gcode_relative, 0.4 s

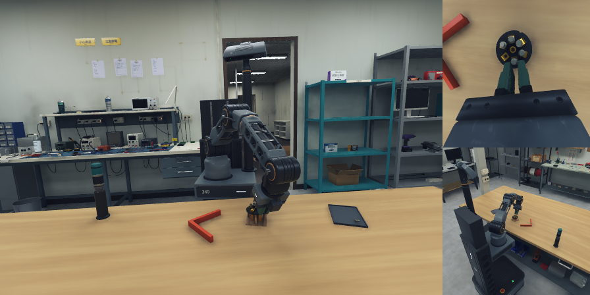R 491 196 65, -54 -24 -81, -40 92 0, 11. Base. Camera 1158 143 369, -98 -11 -15, -10 99 -4

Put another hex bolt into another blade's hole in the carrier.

G91 G1 X-2.4 Y-1.9 Z-0.4 A0.4 B-0.2 C0.0 S8.4
